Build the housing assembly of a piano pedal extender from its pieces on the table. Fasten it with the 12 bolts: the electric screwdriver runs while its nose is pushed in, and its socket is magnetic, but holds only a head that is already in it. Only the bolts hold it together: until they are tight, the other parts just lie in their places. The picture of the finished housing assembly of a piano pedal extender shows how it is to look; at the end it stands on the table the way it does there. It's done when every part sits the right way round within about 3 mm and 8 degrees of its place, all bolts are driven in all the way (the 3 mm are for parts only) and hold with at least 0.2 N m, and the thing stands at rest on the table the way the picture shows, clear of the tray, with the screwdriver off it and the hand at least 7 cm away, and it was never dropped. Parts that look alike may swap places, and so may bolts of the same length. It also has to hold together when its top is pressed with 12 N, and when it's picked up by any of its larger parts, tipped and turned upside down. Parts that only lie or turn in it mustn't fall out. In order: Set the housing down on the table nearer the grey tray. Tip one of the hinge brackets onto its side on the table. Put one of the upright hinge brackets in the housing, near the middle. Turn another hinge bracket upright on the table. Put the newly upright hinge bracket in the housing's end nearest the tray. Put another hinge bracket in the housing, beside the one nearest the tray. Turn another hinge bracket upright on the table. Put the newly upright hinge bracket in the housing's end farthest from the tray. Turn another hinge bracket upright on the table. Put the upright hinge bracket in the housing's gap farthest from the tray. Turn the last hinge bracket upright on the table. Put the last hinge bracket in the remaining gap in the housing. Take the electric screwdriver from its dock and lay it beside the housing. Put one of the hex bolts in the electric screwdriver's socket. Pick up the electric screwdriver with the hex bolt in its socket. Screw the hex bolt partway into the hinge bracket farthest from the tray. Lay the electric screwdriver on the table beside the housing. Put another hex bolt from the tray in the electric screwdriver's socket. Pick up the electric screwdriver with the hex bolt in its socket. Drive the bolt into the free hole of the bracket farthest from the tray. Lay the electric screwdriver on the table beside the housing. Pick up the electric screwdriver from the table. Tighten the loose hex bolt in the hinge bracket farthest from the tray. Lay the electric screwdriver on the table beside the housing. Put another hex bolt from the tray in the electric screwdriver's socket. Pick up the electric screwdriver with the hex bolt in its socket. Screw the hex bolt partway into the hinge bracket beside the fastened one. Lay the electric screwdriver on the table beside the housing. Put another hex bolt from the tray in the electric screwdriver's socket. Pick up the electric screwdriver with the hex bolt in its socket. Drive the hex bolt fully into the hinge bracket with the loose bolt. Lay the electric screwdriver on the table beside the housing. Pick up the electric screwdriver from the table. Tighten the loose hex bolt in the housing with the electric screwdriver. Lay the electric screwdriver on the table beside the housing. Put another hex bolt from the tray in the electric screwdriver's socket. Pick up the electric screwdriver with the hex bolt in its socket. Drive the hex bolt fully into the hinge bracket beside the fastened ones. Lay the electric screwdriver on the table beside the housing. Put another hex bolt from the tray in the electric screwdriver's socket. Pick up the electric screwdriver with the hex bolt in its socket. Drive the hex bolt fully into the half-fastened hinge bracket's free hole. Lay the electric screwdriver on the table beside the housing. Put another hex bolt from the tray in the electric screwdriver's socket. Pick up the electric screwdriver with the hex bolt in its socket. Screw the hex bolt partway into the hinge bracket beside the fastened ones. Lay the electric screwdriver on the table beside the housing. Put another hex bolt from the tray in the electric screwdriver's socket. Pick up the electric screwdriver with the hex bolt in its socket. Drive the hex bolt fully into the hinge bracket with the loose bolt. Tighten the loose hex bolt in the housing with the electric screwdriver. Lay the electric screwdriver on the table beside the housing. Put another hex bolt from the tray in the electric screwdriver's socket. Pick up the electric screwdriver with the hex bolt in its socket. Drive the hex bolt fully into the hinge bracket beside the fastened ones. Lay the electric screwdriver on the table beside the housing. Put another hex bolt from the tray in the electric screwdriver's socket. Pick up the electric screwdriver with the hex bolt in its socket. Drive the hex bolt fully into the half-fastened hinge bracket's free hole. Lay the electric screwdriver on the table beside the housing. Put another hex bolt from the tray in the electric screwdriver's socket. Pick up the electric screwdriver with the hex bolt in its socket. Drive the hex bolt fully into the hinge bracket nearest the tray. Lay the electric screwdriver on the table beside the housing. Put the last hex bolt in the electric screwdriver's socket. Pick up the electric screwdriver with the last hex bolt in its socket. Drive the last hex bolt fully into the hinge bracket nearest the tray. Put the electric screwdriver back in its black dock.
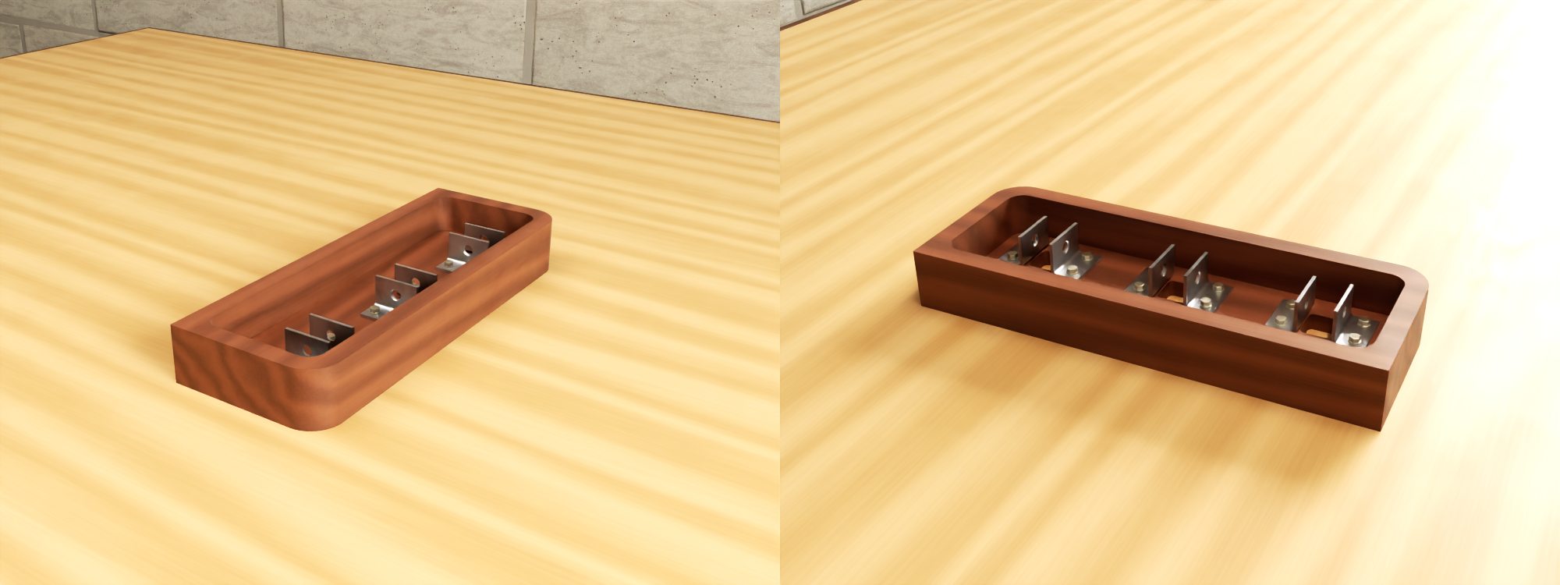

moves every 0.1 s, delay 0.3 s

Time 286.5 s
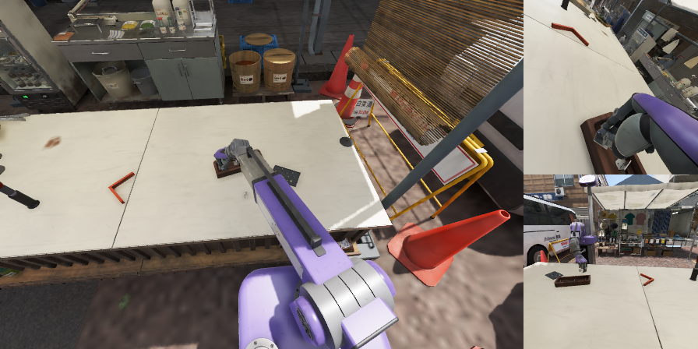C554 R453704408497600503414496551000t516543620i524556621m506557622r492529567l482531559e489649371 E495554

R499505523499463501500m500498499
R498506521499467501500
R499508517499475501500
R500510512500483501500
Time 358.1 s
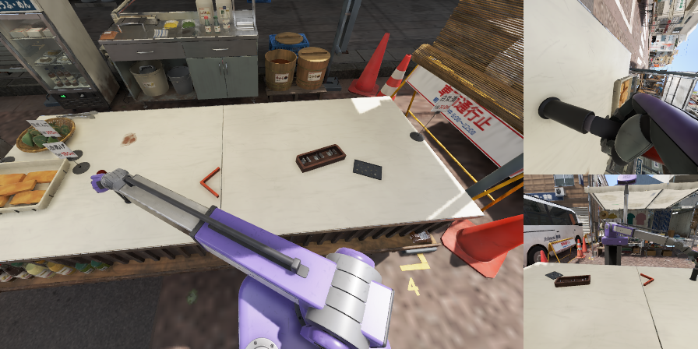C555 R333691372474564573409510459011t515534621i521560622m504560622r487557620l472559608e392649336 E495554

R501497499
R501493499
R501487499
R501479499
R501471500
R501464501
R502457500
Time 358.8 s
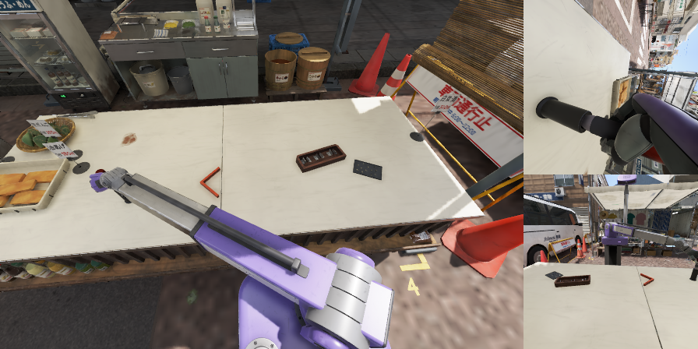C555 R334689372474564573409510459011t515534621i521560622m504560622r487557620l472559608e392648336 E495554

R502453498
R501452497
R501457499
R501465501
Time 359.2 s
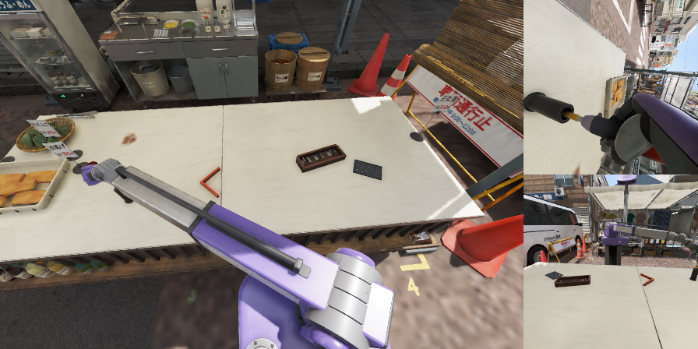C555 R334676372474563573409510459011t515534621i521560622m504560622r487557620l472559608e393638336 E495554

R502475501
R501484500t501512496
hold
hold
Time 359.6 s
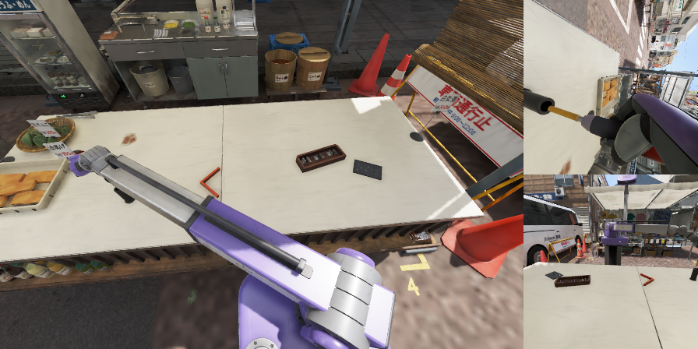C555 R334661372474564573409510459011t515534621i521560622m504560622r487557620l472559608e393624336 E495554

hold
hold
hold
hold
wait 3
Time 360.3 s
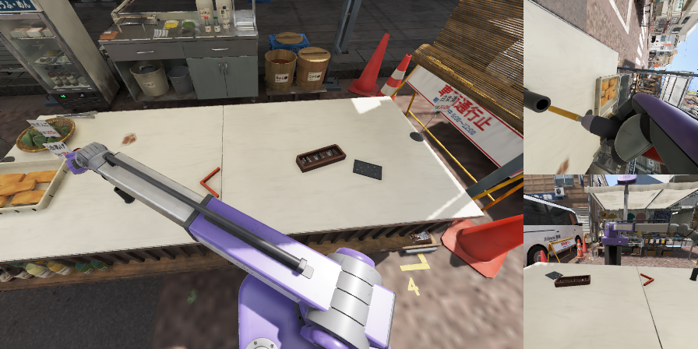C555 R334659372474563573409510459011t515534621i521561622m504560622r487557620l472559608e393621336 E495554

hold
Rt500511496
B500498500
B500490500
B500479501
B500467501
B500457501
B499448501
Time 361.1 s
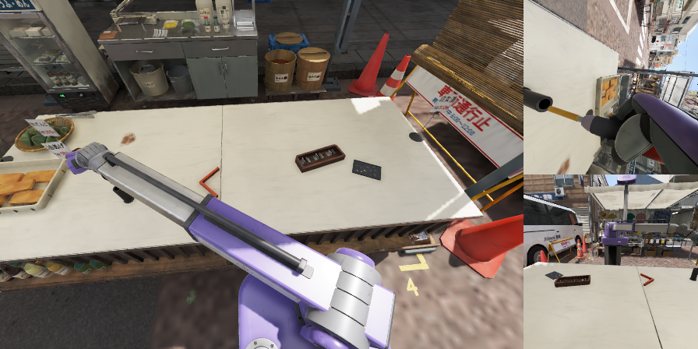C555 R335659372474564573409510459011t515534621i521561622m504560622r487557620l472559608e394621336 E495554

B499441501
B499436502
B500433502
B500430502
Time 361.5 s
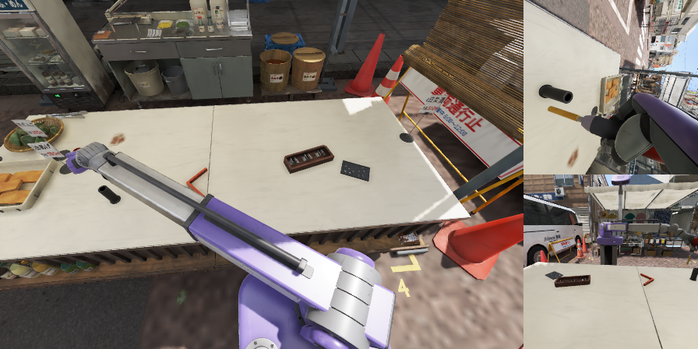C554 R336657375473563573410510458011t515534621i521561622m504560622r487557620l472559608e393618340 E495554

B500430501
B499432501
Rt501511496 B499436502
R501498499 B499443502
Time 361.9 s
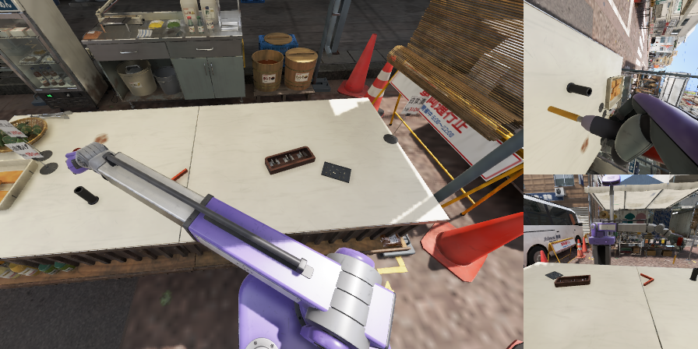C554 R332653378474563573409510459011t515534621i521561622m504560622r487557620l472559608e388616342 E495554

B500452501
B500460501
B500471501
B499482500
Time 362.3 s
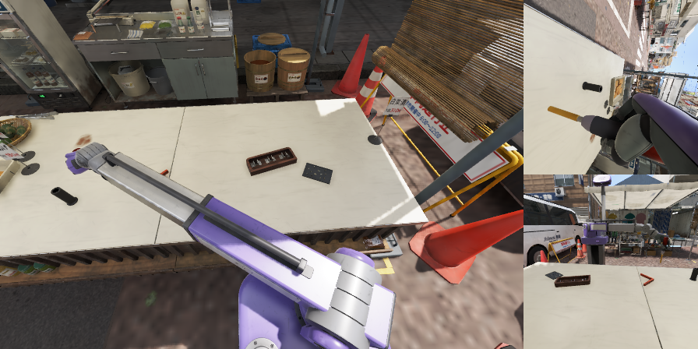C554 R335660376473563573410510458011t515534621i521561622m504560622r487557620l472559608e392622341 E495554

hold
hold
hold
hold
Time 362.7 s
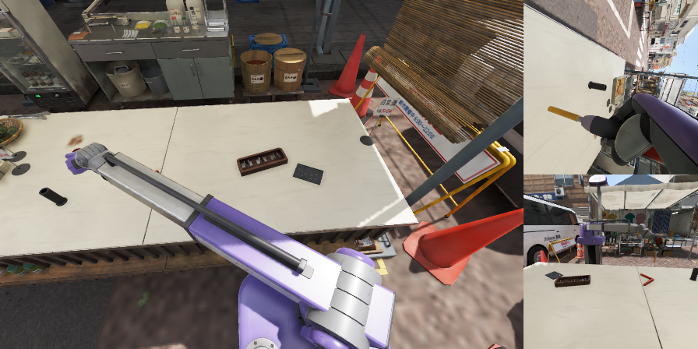C554 R332657376474563573410510459011t515534621i521561622m504560622r487557620l472559608e390619341 E495554

hold
hold
hold
hold
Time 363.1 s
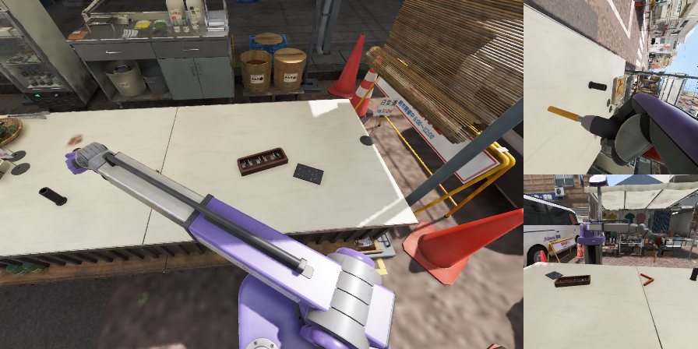C554 R332657376474563573410510459011t515534621i521561622m504560622r487557620l472559608e392619341 E495554

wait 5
R506498502499501500500
R515498508497504499500
R525499517493507499500
R533499525490510499500
R538501530488513499500
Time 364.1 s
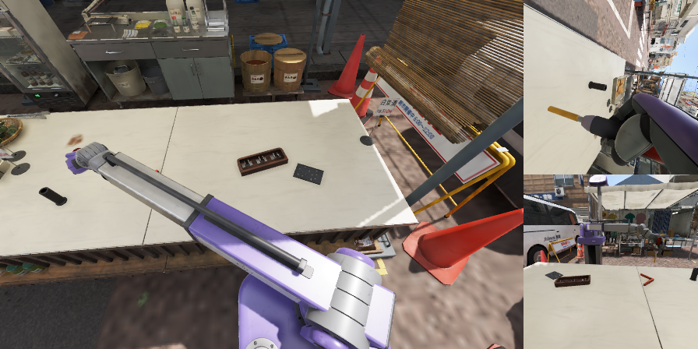C554 R332657377474564573409510459011t515534621i521561622m504560622r487557620l472559608e392619341 E495554

R539504531487515499500
R540507532486516500500
R540509532485516501500
R541509529485516501500
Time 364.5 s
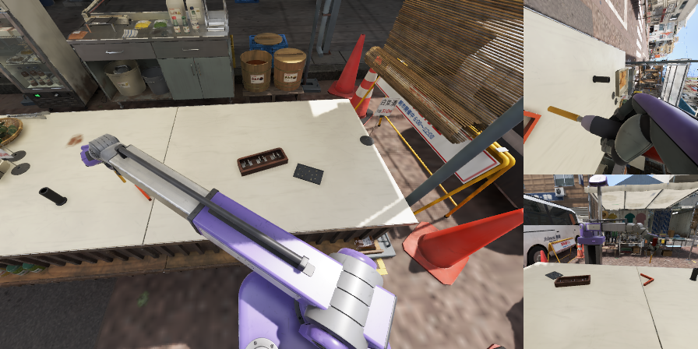C554 R343658385483572567405507469011t515534621i521561622m504560622r487557620l472559608e399617348 E495554

R541509526486516502500
R542510523486515502500
R541511521486515503500
R542513521486516504500
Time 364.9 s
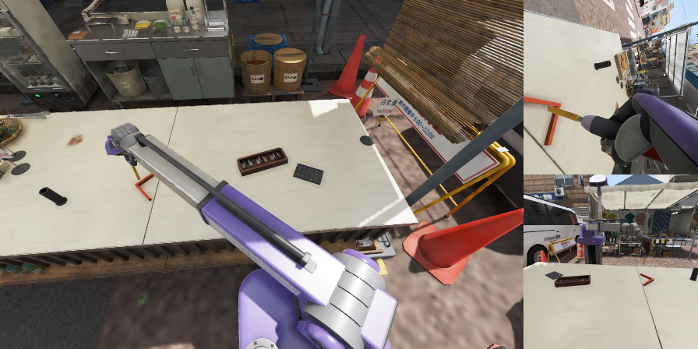C554 R359662396495584555401502488011t515534621i521561622m504560622r487557620l472559608e409617360 E495554

R542513520487516505500
R543513519487516505500
R544514517487515506500
R545515516488516507500
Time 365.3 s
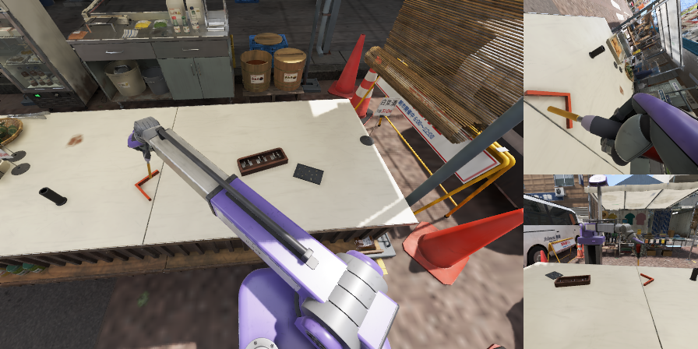C554 R374667404501592539400498509011t515534621i521561622m504560622r487557620l472559608e420620369 E495554

R545516514488516508500
R545516512488516508500
R546518509489515508500
R547521507490515509500
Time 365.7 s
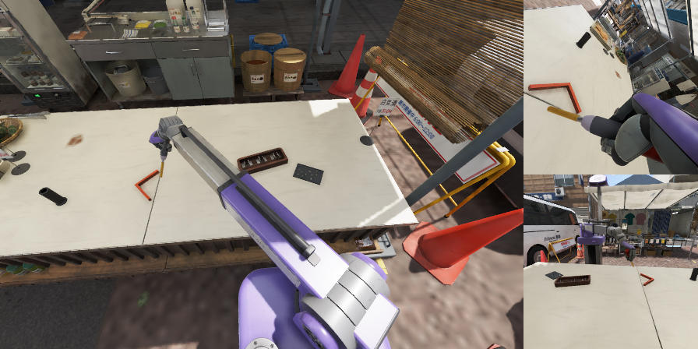C554 R390674411500598522405493529011t515534621i521561622m504560622r487557620l472559608e435625376 E495554

R547523505490515510500
R548523504490516510500
R549523503491516510500
R549523501492516511500
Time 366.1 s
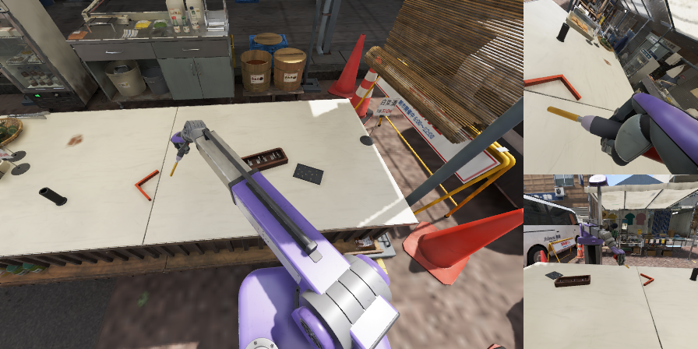C554 R407681414492599508414489550011t514534621i521561622m504560622r487557620l472559608e452632379 E495554

R548525500492515512500
R547529499492515512500t502511497
R547532499493515512500
R544532500495514511500
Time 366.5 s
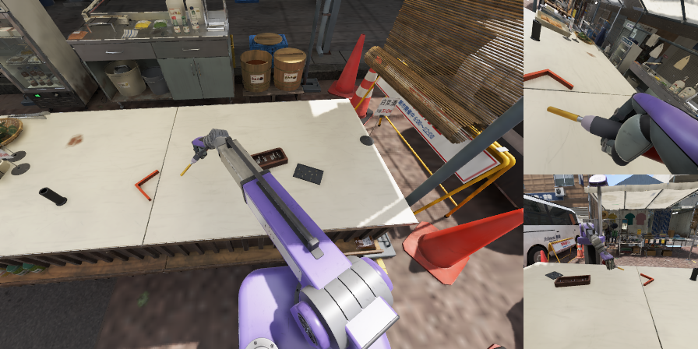C554 R424691416478598499428485568011t514534621i521561622m504560622r487557620l472559608e470642378 E495554

R538530500496512510500t503512496
R529528499497510507500
R519525498498507505500
R510519497
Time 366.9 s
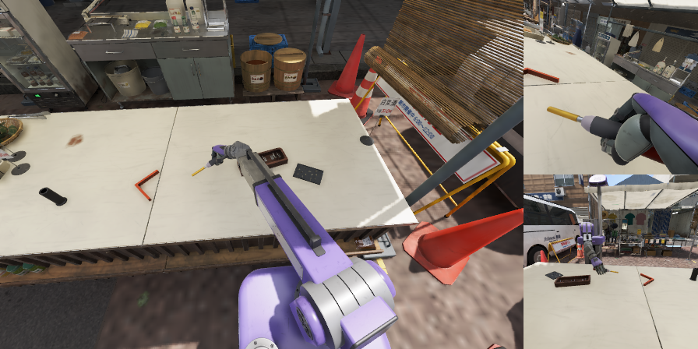C554 R441703416462592496446481582011t514534621i521561622m504560622r487557620l472559608e488656374 E495554

R505510498499501501500
hold
R501498499
hold
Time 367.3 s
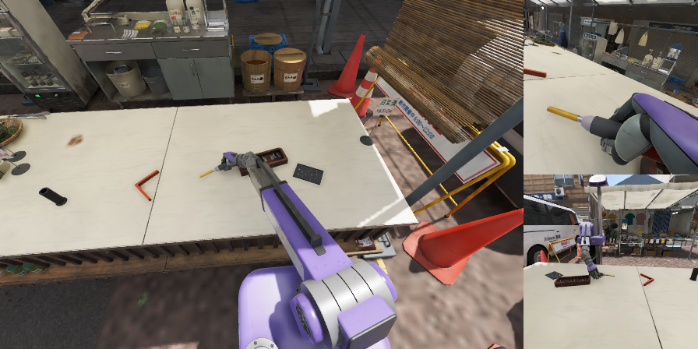C554 R449713416454589498456480587011t514534621i521561622m504560622r487557620l472559608e495666372 E495554

hold
hold
hold
hold
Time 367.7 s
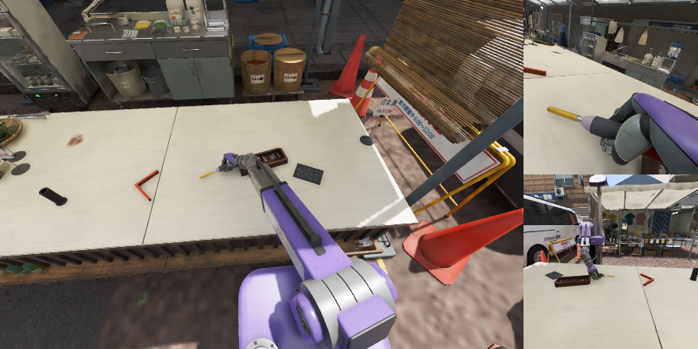C554 R449714415454589497456480588011t514534621i521561622m504560622r487557620l472559608e495667372 E495554

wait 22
Rt503512495
Rt502512496
R502503499500501501500
R503508499
R503510499
R502508500l500499500
R501505500
